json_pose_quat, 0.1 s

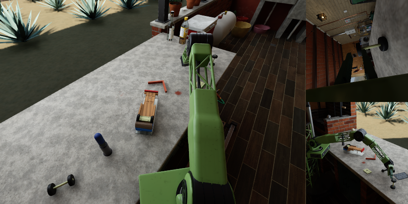R 1065 -494 94, 9 -100 0, 0 0 -100, 26. Base. Head -8 48. Camera 18 184 740, 66 -9 -74, -14 -99 0
{"arm": {"position": [1.065, -0.494, 0.094], "rotation": [0.032, -0.030, 0.705, -0.708], "gripper": 0.026}, "base": [0.000, 0.000, 0.000], "head": [-0.138, 0.838]}

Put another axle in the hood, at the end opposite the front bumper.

{"arm": {"position": [1.067, -0.495, 0.094]}, "head": [-0.136, 0.838]}
